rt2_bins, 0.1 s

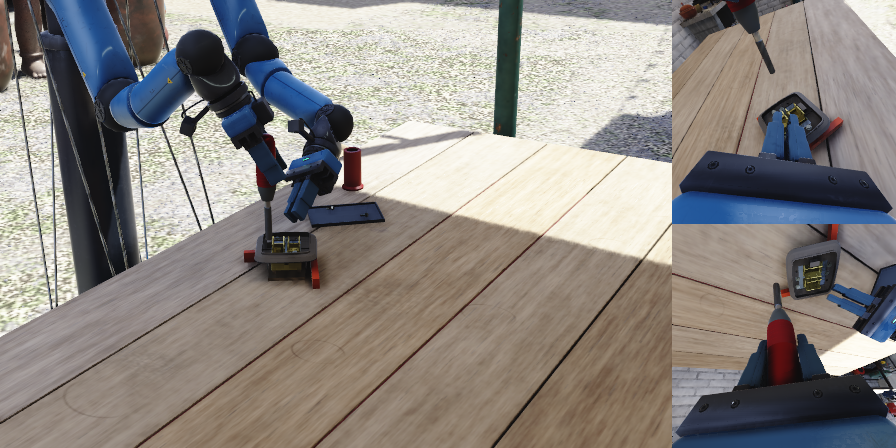R 650 -314 221, 40 28 -87, -55 83 1, 38. L 608 -204 99, 17 -86 -48, -91 6 -42, 9. Base. Camera 1514 -1475 740, -50 77 -39, 84 54 -2

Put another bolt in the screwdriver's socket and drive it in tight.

0 137 141 131 128 129 144 179 128 132 128 136 111 114 214 128 128 128
